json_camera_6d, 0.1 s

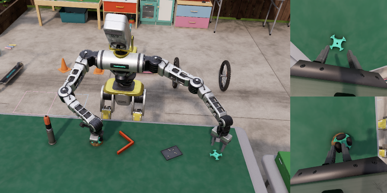R -307 260 1626, -18 50 84, 10 -84 53, 20. L 437 302 1595, -5 78 62, -71 -46 53, 56. Base. Camera 1286, 5 -78 -62
{"right": {"position": [-0.307, 0.260, 1.626], "rotation": [-0.978, -0.184, -0.102, 0.104, -0.843, 0.527], "gripper": 0.020}, "left": {"position": [0.437, 0.302, 1.595], "rotation": [-0.698, 0.419, -0.580, -0.714, -0.460, 0.527], "gripper": 0.056}, "base": [0.000, 0.000, 0.000]}

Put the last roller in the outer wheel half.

{"right": {"position": [-0.306, 0.269, 1.633], "rotation": [-0.977, -0.183, -0.105, 0.101, -0.842, 0.530], "gripper": 0.015}, "left": {"position": [0.436, 0.302, 1.595], "rotation": [-0.698, 0.419, -0.580, -0.714, -0.460, 0.527], "gripper": 0.056}, "base": [0.000, 0.000, 0.000]}
